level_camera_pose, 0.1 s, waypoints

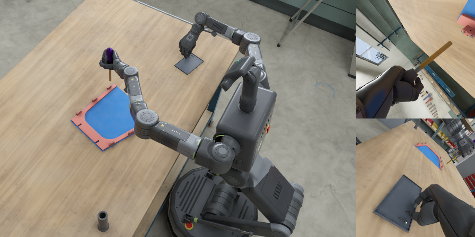R 246 1611 1620, -1 100 -1, -64 -1 -77, 0, tips 15 35 125, 16 58 125, 7 43 74, -10 40 66, -21 39 59. L -217 1436 1366, -98 9 18, -19 -15 -97, 0, tips 36 -63 103, 20 -35 71, 6 -34 71, -9 -30 67, -21 -29 65. Base. Camera 1631, 10 80 59, 99 -12 0
R562903655499600499436499423000t500500500i500500500m500500500r500500500l500500500 L446859592402509518481485403000t500500500i500500500m500500500r500500500l500500500 B500500500

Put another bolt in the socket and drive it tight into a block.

R561903655499600499436499423000 L446859591402510518481485403000t499499500i501492486m500491487r499489487l500490483
